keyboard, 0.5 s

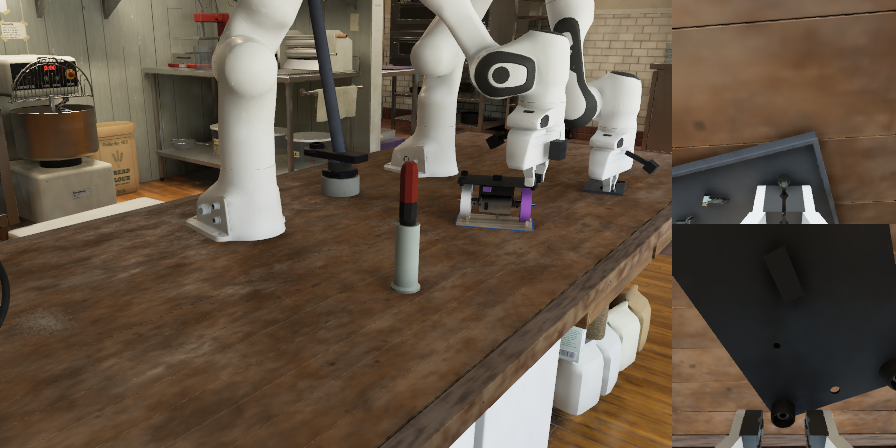R 404 284 1192, 0 100 0, 65 0 76, 26. L 704 381 1506, 0 100 0, -70 0 -71, 2. Camera 396, 0 30 95, 100 0 0

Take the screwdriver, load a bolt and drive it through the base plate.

R> r8 L> z2
